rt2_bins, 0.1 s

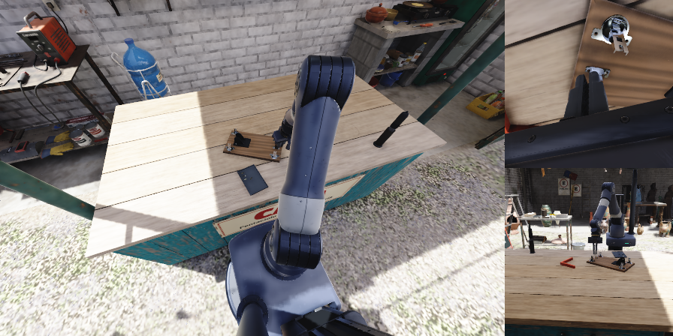R 534 -194 815, 27 0 -96, -1 100 0, 5. Base. Camera 9 131 1469, 54 -18 -82, -31 -95 0

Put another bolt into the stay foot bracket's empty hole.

0 128 128 126 128 128 128 255 128 128 128
